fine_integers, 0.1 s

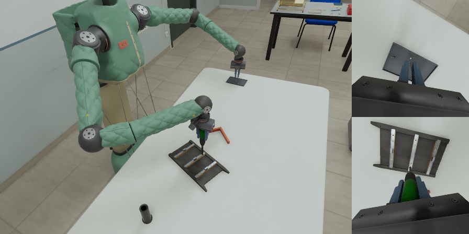R 749 -258 159, -1 0 -100, -100 0 1, 31. L 692 591 40, 0 -1 -100, 98 20 0, 9. Camera 1070 -1028 1011, -40 65 -65, 88 46 -8
74875,-25813,15949,22198,-22152,-45,3087,69243,59123,4031,19813,24315,-72,905

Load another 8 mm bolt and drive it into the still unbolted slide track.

74837,-25800,15462,22230,-22173,6,0,69251,59116,4022,19815,24316,-60,952
